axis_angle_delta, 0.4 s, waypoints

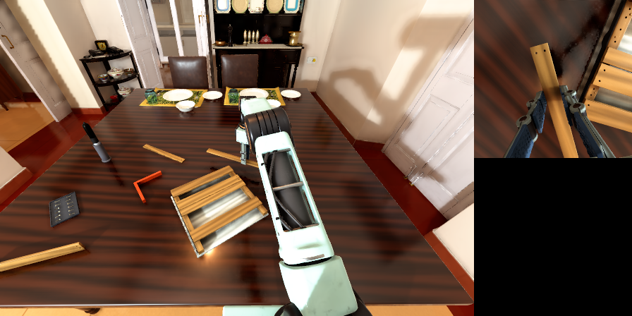R 694 88 89, 0 0 -100, -91 42 0, 27. Base. Camera 4 134 689, 75 -1 -66, -1 -100 0

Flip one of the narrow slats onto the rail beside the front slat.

position: -4.7 6.0 0.7; rotation: -0.01 0.01 1.00 27.2; gripper: 0.0
base: 0.0 0.0 0.0
